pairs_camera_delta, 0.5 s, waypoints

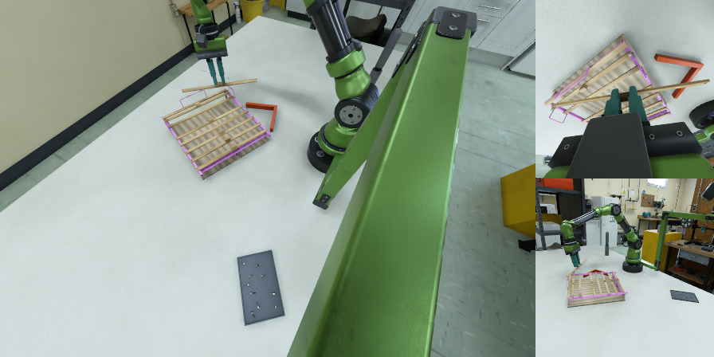R -175 -355 641, 5 64 77, 98 -20 10, 17. Camera 528, 0 -47 -88

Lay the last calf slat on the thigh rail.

position x=-55 y=+85 z=-12 rotation rx=-19.5 ry=-3.5 rz=-23.6 grip=-17
